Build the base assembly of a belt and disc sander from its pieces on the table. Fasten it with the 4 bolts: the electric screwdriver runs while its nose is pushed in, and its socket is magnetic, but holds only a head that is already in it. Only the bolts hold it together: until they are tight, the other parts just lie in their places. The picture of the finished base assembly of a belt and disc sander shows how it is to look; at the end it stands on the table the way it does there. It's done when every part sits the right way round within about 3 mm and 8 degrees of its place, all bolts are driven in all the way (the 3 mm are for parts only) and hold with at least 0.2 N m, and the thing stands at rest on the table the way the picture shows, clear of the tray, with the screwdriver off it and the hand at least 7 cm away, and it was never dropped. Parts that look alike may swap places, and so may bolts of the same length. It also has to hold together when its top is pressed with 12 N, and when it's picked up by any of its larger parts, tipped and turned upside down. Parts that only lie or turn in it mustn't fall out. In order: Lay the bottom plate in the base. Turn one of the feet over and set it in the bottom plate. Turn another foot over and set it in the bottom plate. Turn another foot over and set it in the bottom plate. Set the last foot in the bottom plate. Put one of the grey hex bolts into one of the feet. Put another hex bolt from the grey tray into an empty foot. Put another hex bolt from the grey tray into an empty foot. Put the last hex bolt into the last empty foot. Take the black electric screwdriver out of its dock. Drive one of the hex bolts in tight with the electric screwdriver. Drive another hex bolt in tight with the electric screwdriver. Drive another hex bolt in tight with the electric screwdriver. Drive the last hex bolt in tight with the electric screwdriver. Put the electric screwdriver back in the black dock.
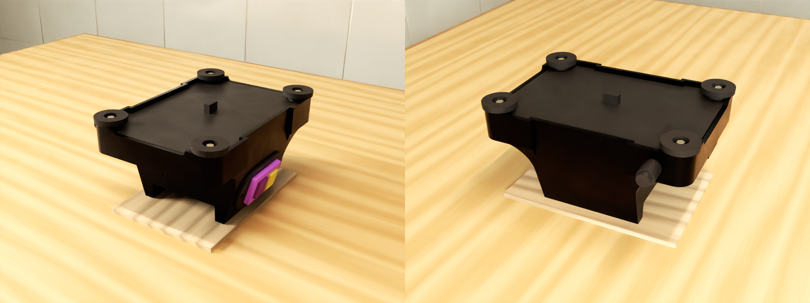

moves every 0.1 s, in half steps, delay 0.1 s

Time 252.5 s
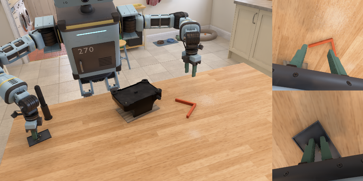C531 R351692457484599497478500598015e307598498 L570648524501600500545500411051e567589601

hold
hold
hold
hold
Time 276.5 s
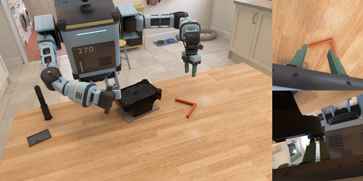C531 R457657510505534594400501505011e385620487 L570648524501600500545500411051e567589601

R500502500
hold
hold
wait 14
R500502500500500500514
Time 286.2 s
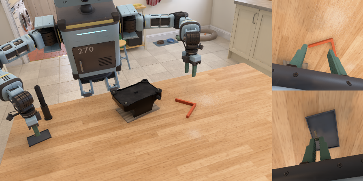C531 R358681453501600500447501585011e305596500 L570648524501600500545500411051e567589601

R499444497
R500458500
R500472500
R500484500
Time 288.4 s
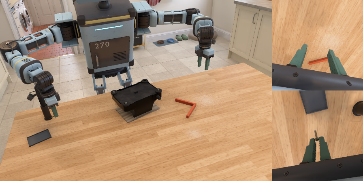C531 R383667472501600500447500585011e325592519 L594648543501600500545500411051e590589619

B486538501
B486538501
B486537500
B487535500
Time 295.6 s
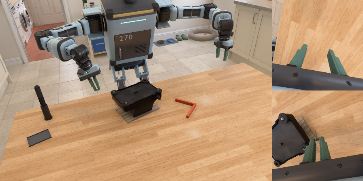C531 R440645492529595488406526476011e363588547 L630648570501600500546500411051e627589647

R566496480462428494500e521504482
R566496484460430493500
R567498489460432495500
R566502491456432498500
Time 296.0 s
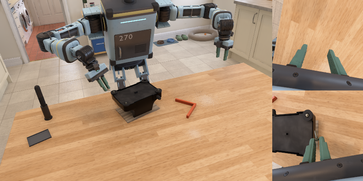C531 R454643488542589482434516426011e368589543 L630648570501600500546500411051e627588647

R567496495452434499500
R566496503450436498500e517506487
R564496511449438500500
R562496517447440501500
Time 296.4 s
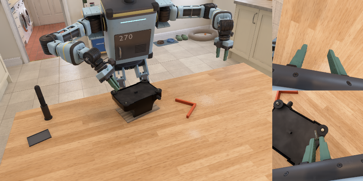C531 R469643487554581476478486403011e372592539 L630648570501600500546500411051e627588647

R559494526445440501500
R554494533444442502500
R550494540442446504500
R545496547439448505500
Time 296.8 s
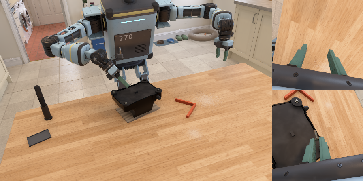C531 R481642492565571472520448417011e375594537 L630648570501600500546500411051e627588647

R539496553437450504500e497508501
R533496553437452504500
R528496554435456506500
R526496555432458507500
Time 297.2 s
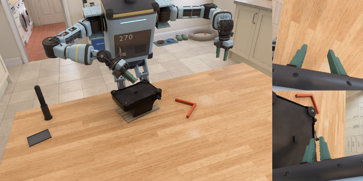C531 R490641503574559468547420462011e375597537 L630648570501600500546500411051e627589647

R525498557432460509500
R525496557430462508500
R523496558430464508500
R523498558427468509500
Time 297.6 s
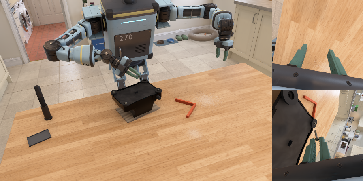C531 R496640515581546464555419520011e375603539 L630648570501600500546500411051e627589647

R523502556425470511500
R525506557425472511500
R524514554427476509500
R520522547429480510500
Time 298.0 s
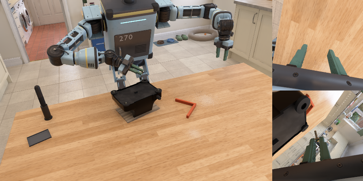C531 R501641528587532462550449571011e377611540 L630648570501600500546500411051e627589647

R512528534435484510500
R506532515445488507500e507528511
R501536503463492504500
R501532498
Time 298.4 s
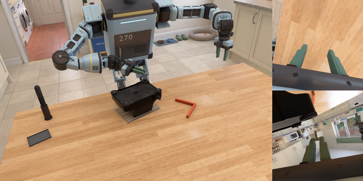C531 R504647535590519460542492591011e380619542 L630648570501600500546500411051e627589647

R500524500497498501500
R500510500
R498502499500500500500
R499500497
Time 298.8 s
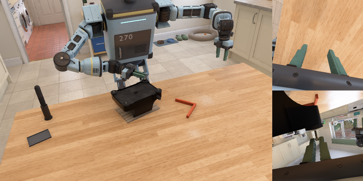C531 R504652535591517461539499592011e380622543 L630648570501600500546500411051e627589647

hold
hold
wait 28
R499504502
R499508502
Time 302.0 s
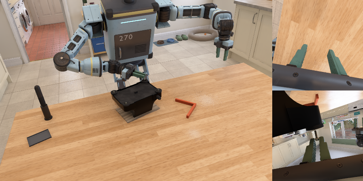C531 R503652535591517461540499592011e380622543 L630648570501600500546500411051e627589647

R499510502
R500510500
R499508502
R499506502
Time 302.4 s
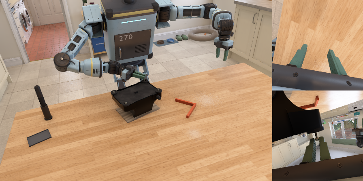C531 R503653535590517461540499592011e380623544 L630648570501600500546500411051e627589647

R498504499
hold
R500502500
R502504501
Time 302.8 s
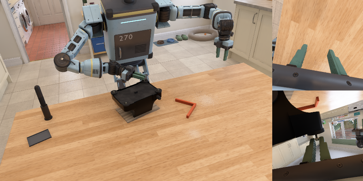C531 R503654535591517461540499592011e380624544 L630648570501600500546500411051e627589647

hold
hold
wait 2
R500502500
hold
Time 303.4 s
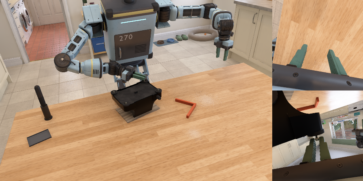C531 R503655535591517461540499592011e380624544 L630648570501600500546500411051e627589647

hold
R500502500
R500504500
R500504500
R500504500
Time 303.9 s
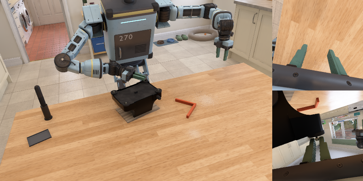C531 R503656535590517461540499592011e380624545 L630648570501600500546500411051e627589647

R500504500
hold
R500502500
R500504500
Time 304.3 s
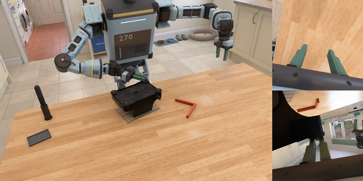C531 R503656535591517461540499592011e380625545 L630648570501600500546500411051e627589647

R500506500
hold
hold
hold
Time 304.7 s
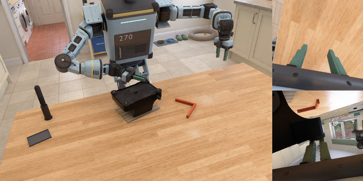C531 R503657535591517461540499592011e381625545 L630648570501600500546500411051e627589647

hold
hold
hold
hold
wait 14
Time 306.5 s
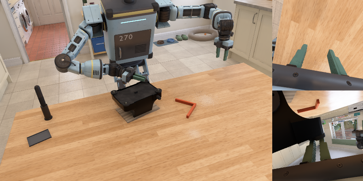C531 R503657535591517461540499592011e381625545 L630648570501600500546500411051e627589647

hold
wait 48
R500500500500500500514
R500500500500500500511
hold
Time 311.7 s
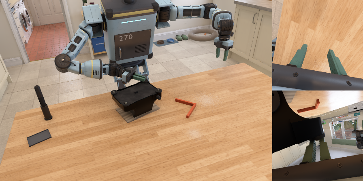C531 R503657535590517461540499592014e381625545 L630648570501600500546500411051e627589647

hold
R497496501
R492480504502500501500
R482464498511502499534
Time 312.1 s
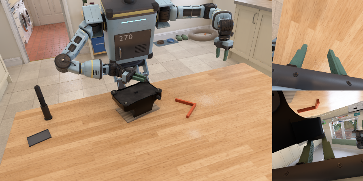C531 R503657535591517461540499592022e380625545 L630648570501600500546500411051e627589647

R464456482532508498500
R449452462552512496500
R439448448563516496500
R437448443565518496500
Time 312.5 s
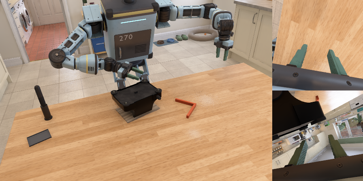C531 R496648532589525461544479587056e373615545 L630648570501600500546500411051e627589647

R442452447563520496500
R446458452558522496500
R449462456551520498500
R455466459542520499500
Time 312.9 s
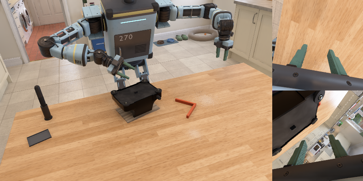C531 R483638520584539463554442561056e363597548 L630648570501600500546500411051e627589647

R458468461539520498500
R458470461539520498500
R458468461540520501500e489442515
R456468460540522501500 Le500502500
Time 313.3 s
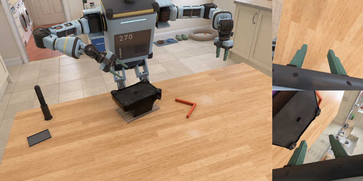C531 R474630511580549465560427533056e358585552 L630648570501600500546500411051e627589647

R453466459540526499500
R437468454551532500500
R425452446555538499500
R418456449559544501500
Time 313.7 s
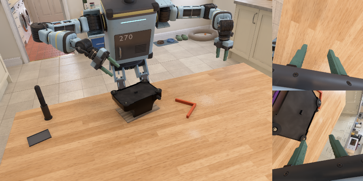C531 R463623502573560467562422496056e355578556 L630648570501600500546500411051e627589647

R414460454556546502500
R410464459554548501500
R405468464554552503500
R398474470551554506500
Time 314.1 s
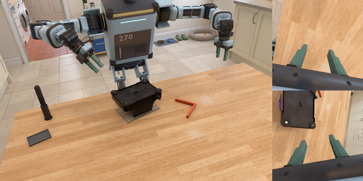C531 R444614492563573473552435445056e353577560 L630648570501600500546500411051e627589647

R394478477548556508500
R389486484546558507500
R386494494544560508500
R385500504541562510500
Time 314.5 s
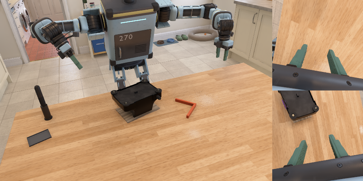C531 R421609487550584479524463410056e352576562 L630648570501600500546500411051e627589647

R386504512539562511500
R389510518536564512500
R390514520533566515500
R389518522530566516500
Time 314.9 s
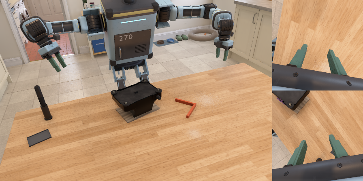C531 R397609489536592485482491402056e349578566 L630648570501600500546500411051e627589647

R386520525528566516500
R385524527526568517500
R388528526523570518500
R395534524519568519500
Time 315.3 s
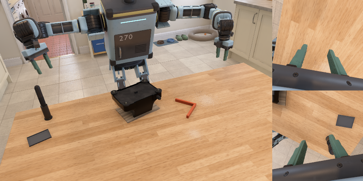C531 R373613494520598492438506422056e347581571 L630648570501600500546500411051e627589647

R409542520516564520500
R439554513513556519500
R468558506508544515500
R487550502505526510500
